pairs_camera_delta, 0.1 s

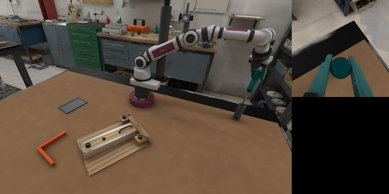R 578 -108 769, 43 55 71, 52 49 -70, 34. Camera 599, 4 -83 -55

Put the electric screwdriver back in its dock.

position x=-1 y=+25 z=+17 rotation rx=+0.0 ry=-0.1 rz=+0.2 grip=-9
